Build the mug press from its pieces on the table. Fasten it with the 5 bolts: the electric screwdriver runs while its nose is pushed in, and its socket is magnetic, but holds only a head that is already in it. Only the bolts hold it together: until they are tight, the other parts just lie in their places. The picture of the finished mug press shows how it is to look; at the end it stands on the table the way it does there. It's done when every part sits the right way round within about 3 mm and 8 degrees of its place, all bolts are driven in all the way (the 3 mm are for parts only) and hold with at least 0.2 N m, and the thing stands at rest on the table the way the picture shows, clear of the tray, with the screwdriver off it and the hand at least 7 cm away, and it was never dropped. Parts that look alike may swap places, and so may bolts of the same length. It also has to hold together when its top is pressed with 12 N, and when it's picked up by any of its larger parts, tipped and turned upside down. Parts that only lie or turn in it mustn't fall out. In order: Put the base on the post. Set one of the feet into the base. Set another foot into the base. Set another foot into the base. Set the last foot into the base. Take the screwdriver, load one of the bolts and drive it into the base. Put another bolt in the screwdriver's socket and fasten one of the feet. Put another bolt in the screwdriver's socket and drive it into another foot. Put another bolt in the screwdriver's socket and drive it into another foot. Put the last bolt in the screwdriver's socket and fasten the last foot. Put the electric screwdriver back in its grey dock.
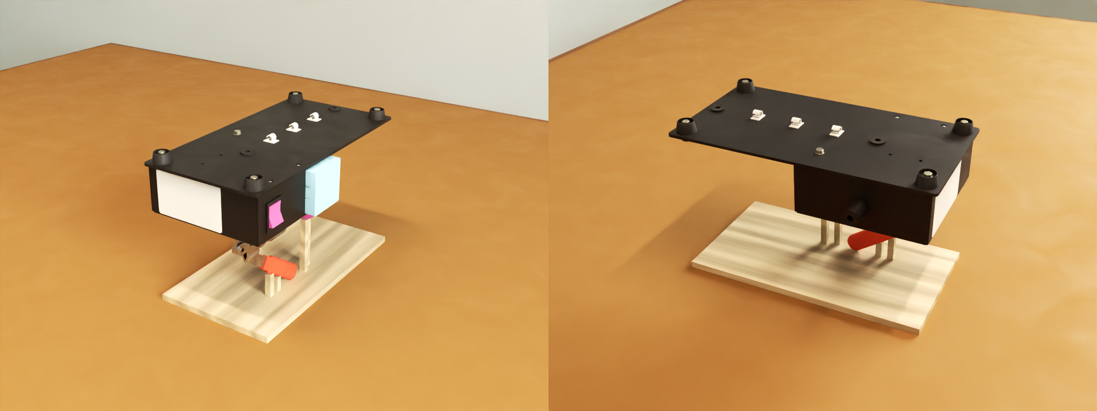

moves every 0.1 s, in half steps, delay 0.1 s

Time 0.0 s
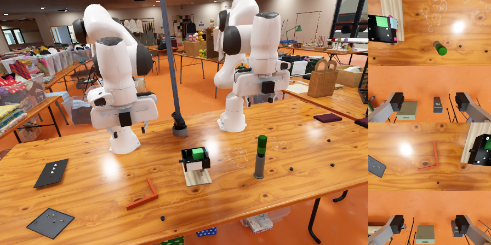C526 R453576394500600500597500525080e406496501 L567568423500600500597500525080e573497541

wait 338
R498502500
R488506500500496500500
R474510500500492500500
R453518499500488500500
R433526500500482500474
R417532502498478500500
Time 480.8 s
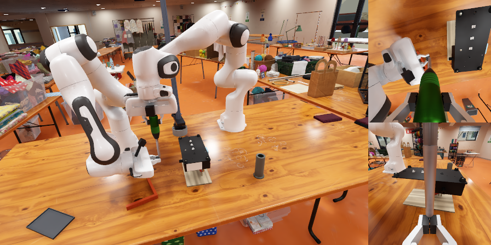C526 R466631435594514533533500406001e386515459 L466587435500600500600500503036e553510514

hold
hold
hold
hold
hold
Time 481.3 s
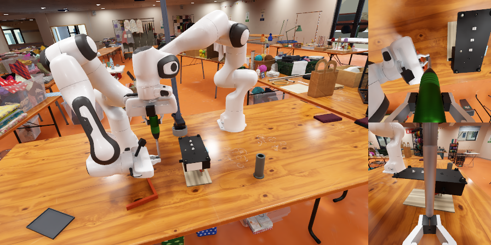C526 R466631435594514532533500406000e387515459 L466587435500600500600500505036e553510514

hold
hold
hold
hold
hold
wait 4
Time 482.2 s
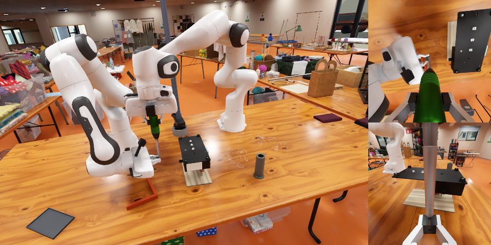C526 R466631435594514532533500406000e386515459 L466587435500600500600500505036e553510514

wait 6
R500500500500500500514
hold
hold
hold
R498500500 L500496500
R496500501 L500492500
R491500497 L500486500
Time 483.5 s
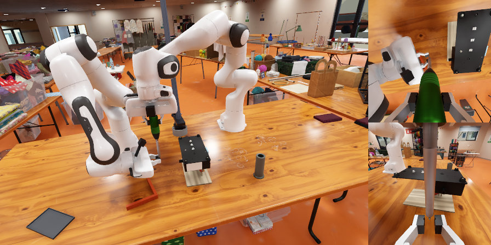C526 R466631435594514532533500406014e386515459 L466587435500600500600500505036e553510514

R487498496 L502480502498498500500
R481498493 L509472509500496500500
R474496492 L521464519500494500500
R462494488 L539462533500490500500
R449492483 L558464548500488500500
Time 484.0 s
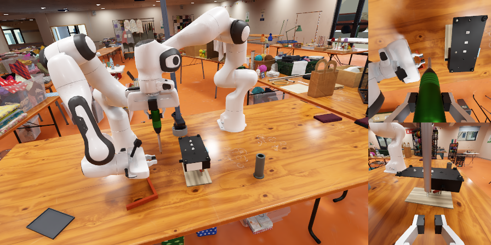C526 R461630434594514533533500406014e385515460 L469580437500600499600500509036e554507518

R436492477 L570472560500488500500
R423488473 L577478567500490500500
R421488471 L581486571502490498500
R427490474 L581490571502490498500
R444492478 L583496570502490498500
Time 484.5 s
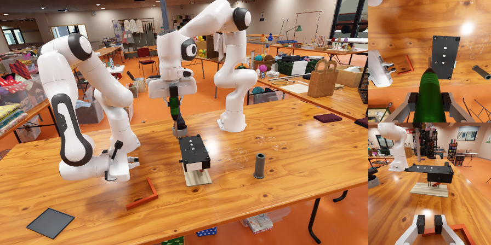C526 R442627427594514532533500405014e380513464 L489575454499600499598501519036e562497544

R461494486 L583498570502488498500
R479496493 L577504567502488498500
L567508559502488498500
R500500498 L551510543502490498500
L534508527502492498500
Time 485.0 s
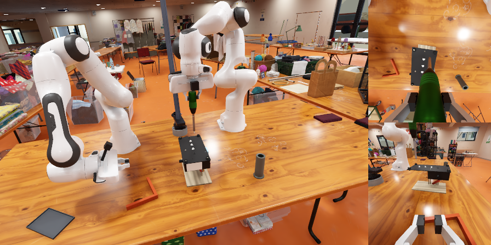C526 R435626425594514532533500406014e377514465 L509576471500600499595501530036e567497572

L518506515502494500500
R500500500
L500498502
L498498500500500498500
hold
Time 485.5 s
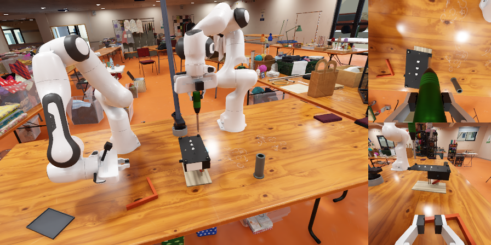C526 R435626424594514533533500406014e377514465 L512577474500600500594500533036e568498577

L500498500
hold
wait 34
L500502500
L500510500
L498516500
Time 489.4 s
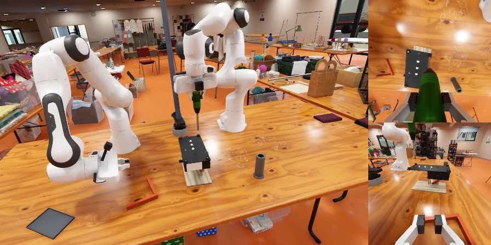C526 R435626424594514532533500406014e377514465 L512578474500600500594500533036e568498577

L498516500
L500510500
hold
hold
hold
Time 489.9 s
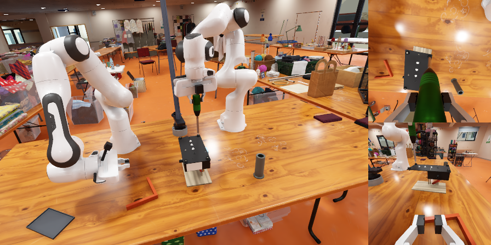C526 R435626424594514532533500406014e377514465 L512581474500600500594500533036e568498576

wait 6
L498500500
L498502498
L500504498
L500506500
L500508502
L500498500
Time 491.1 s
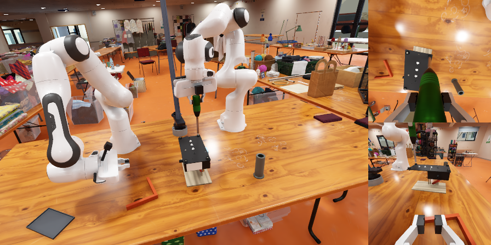C526 R435626424594514532533500406014e377514465 L511582474500600500594500533036e568498575

hold
hold
hold
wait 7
L498500500
L498502500
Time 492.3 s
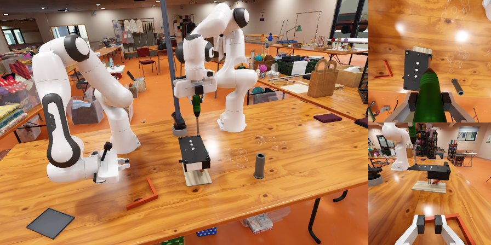C526 R435626424594514532533500406014e377514465 L511582474500600500594500533036e568498575

L500502500
L500498500
hold
hold
hold
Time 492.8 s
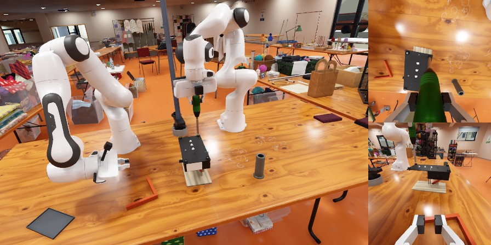C526 R435626424594514532533500406014e377514465 L511582474500600500594500533036e568498575

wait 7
L500500500
L500502500
L500504500
hold
L500502500
L500504500
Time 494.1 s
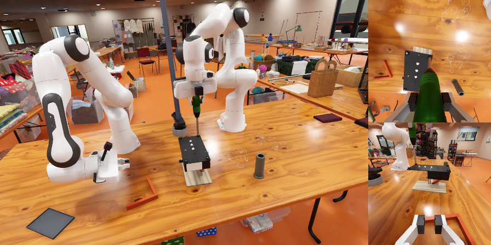C526 R435626424594514532533500406014e377514465 L511583474500600500594500533036e568498575

hold
L500498500
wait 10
L500500502
hold
hold
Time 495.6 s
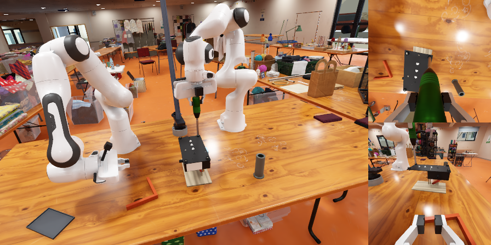C526 R435626424594514532533500406014e377514465 L511584474500600500594500533036e568498575

hold
L498500500
L498500498
L500500498
L502500498
hold
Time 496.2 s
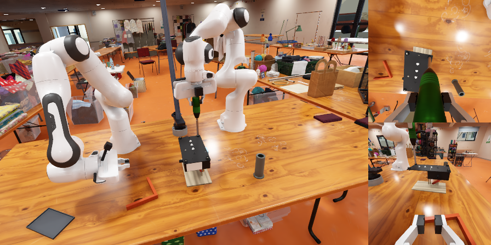C526 R435626424594514532533500406014e377514465 L511584474500600500594500533036e567498575

hold
hold
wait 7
L502500502
hold
hold
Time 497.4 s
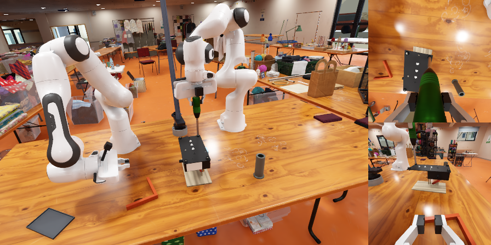C526 R435626424594514532533500406014e377514465 L511584474500600500594500533036e568498575

hold
L498500500
hold
L500500500
hold
hold
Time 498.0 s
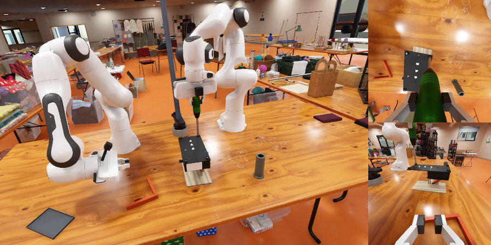C526 R435626424594514532533500406014e377514465 L511584474500600500594500533036e568498575

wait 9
L502500500
hold
hold
hold
hold
L498498500
hold
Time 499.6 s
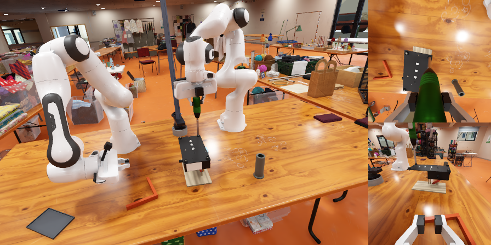C526 R435626424594514532533500406014e377514465 L512584474500600500594500533036e568498575

L500500498
hold
L502500500
L500500502
hold
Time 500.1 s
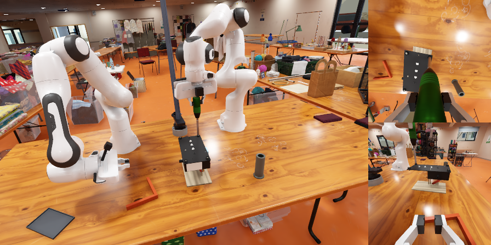C526 R435626424594514532533500406014e377514465 L512584474500600500594500533036e568498575

hold
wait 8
L500504500
L500508500
L500510500
hold
